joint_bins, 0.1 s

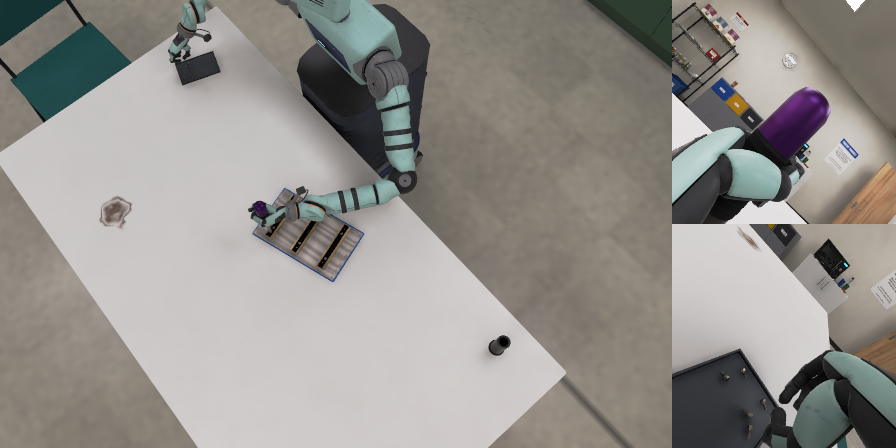R joints 38 106 -58 118 45 -32 84, 466 -449 34, 6 -1 -100, 99 -11 6, 1, tips 15 29 90, 15 49 92, 6 37 62. L joints 36 56 -27 93 56 12 87, 649 238 194, 41 -90 15, -90 -43 -11, 0, tips 30 -52 87, 16 -29 66, 5 -26 63. Torso joints 165. Base. Camera 832 984 1909, -19 -29 -94, -76 64 -5

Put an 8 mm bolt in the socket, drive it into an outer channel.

128 128 128 128 128 128 128 3 128 128 128 128 128 128 128 128 128 129 128 127 127 128 129 128 0 128 128 128 128 128 128 128 128 128 128 128 128 128
